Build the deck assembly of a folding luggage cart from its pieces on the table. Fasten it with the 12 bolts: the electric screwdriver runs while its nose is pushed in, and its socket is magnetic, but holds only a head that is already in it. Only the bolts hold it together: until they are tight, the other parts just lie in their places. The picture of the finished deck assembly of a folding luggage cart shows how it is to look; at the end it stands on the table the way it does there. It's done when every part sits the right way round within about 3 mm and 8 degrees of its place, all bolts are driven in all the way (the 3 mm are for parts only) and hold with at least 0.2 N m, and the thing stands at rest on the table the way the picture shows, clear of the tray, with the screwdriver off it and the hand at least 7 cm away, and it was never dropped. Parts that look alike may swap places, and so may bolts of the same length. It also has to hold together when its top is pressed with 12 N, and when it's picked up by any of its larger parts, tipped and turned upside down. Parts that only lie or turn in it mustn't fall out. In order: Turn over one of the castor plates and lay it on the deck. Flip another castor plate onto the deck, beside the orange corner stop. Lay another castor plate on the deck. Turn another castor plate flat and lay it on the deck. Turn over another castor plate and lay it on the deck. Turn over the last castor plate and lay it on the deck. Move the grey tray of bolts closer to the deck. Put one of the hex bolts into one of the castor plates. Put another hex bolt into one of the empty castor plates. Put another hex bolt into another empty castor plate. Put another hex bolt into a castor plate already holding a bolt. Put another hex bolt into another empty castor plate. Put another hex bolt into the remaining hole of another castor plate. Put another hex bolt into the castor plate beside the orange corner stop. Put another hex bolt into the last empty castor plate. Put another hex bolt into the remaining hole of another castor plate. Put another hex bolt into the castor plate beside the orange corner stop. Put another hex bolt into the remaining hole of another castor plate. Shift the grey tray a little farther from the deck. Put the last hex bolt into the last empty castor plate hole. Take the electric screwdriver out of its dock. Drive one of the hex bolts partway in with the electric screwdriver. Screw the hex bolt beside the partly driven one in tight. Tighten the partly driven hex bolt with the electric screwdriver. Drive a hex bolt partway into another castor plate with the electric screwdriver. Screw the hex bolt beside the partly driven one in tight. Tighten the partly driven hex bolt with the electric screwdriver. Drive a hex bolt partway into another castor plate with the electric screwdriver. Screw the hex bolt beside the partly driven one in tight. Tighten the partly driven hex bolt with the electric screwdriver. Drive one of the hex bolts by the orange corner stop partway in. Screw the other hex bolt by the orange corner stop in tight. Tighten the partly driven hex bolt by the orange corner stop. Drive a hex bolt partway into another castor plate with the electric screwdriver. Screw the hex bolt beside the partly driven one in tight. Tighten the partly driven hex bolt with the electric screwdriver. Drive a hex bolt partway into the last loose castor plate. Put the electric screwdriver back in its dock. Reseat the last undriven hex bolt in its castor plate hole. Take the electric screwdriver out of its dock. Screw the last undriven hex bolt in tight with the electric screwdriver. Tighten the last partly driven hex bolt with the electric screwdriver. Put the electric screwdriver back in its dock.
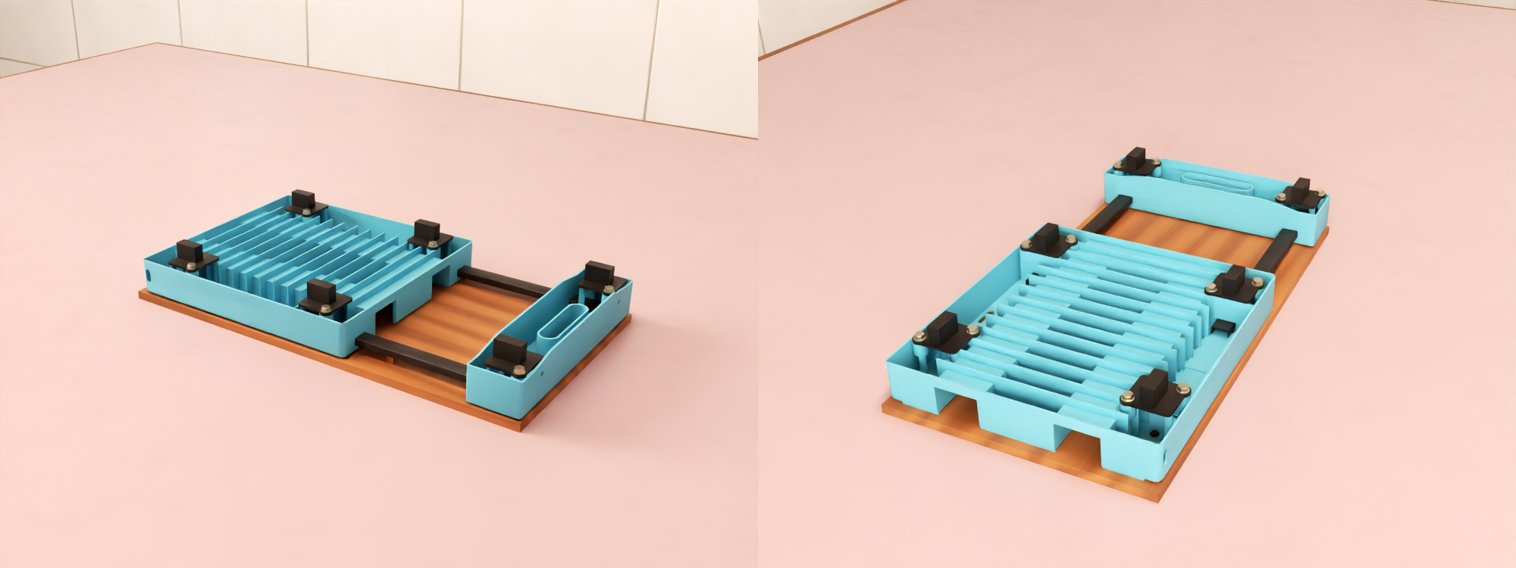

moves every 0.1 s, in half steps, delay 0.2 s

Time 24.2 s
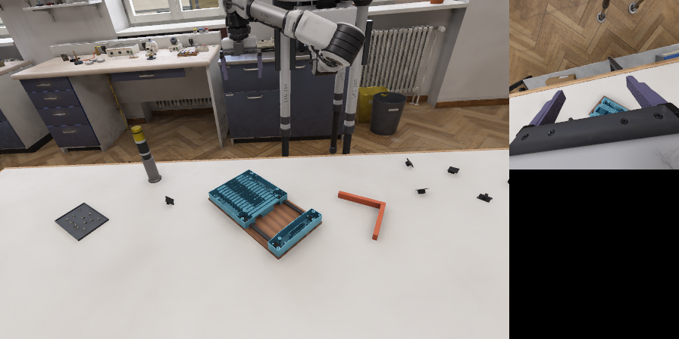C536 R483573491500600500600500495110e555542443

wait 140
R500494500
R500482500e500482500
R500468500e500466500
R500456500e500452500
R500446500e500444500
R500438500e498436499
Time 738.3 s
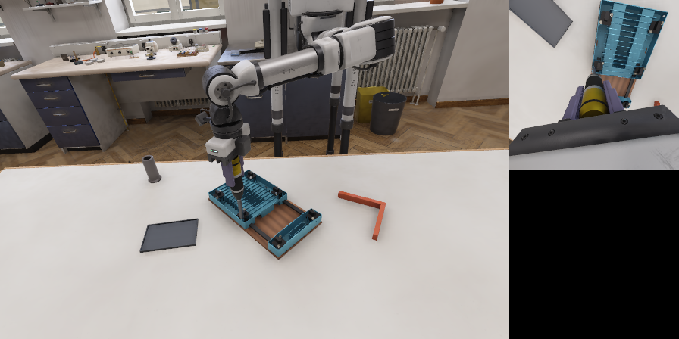C536 R480601380500600501546499589033e562535414

hold
hold
hold
hold
hold
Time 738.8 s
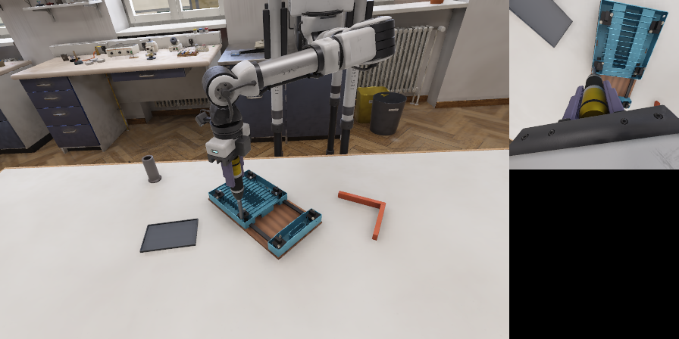C536 R480601380500600501546499589033e562535414

R500510500
hold
hold
hold
hold
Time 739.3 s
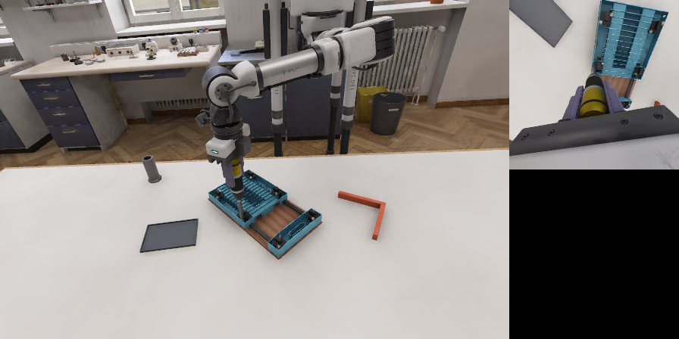C536 R480601380500600501546499589033e562536414

R500510500
hold
hold
hold
hold
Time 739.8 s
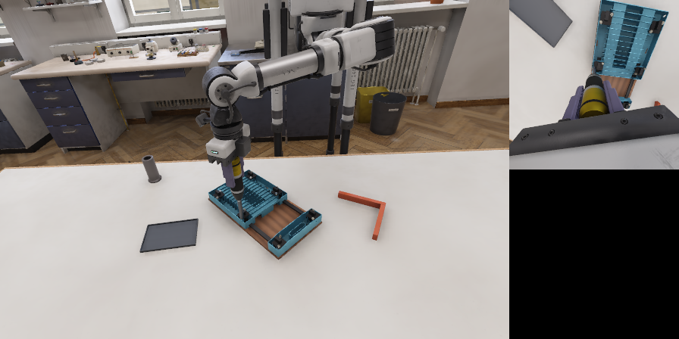C536 R480601380500600501546499589033e562536414

hold
hold
hold
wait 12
R496506502498500496500
R489504507495500491500
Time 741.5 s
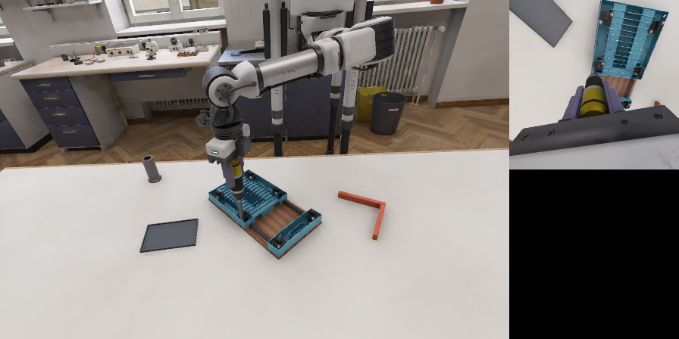C536 R480601380500600501546499589033e562536414

R480504512491500482500
R470506517486502476500
R466510519483502470500
R465512520484500469500
R467514517485500472500
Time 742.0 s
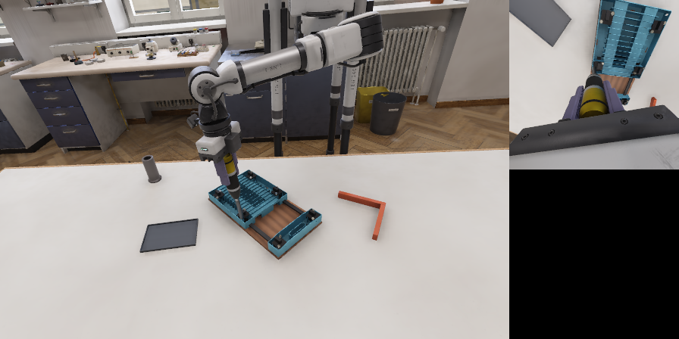C536 R475601383515599493547499588033e549531415

R472516515486500476500
R478512510490500481500
R486508507493500489500
R496498502
R500484500
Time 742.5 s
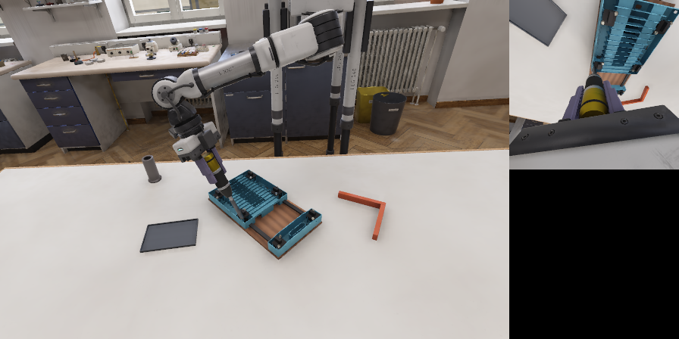C536 R467603387537591481547499588033e531531417

R507466498503500505500
R517452501505500512500
R534454500510498522500
R550466500517498533500
R555482497520500538500
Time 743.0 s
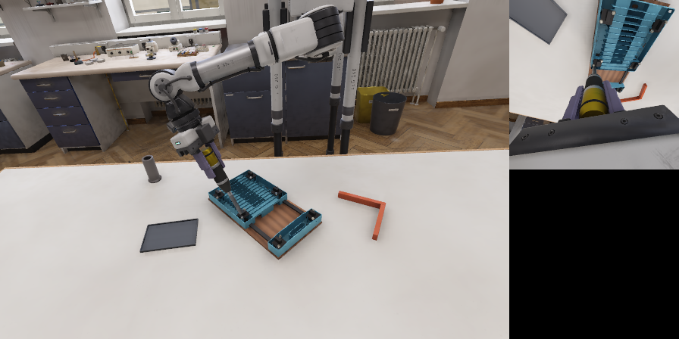C536 R469597387531594484547500589033e540527417

R554494498520500535500
R543498499515500528500
R530500499510500519500
R516500500507500511500
hold
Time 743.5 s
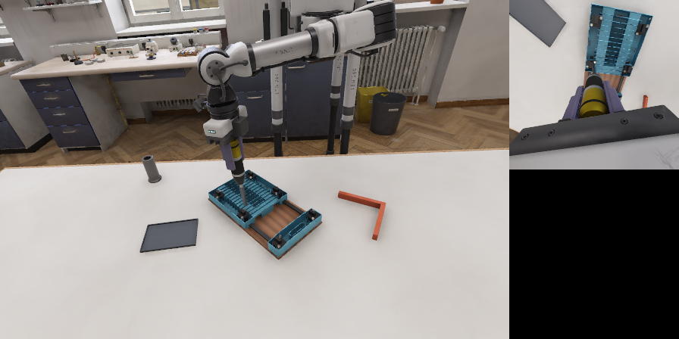C536 R482594386502600499546500589033e567530416

hold
hold
hold
R501498498
hold
hold
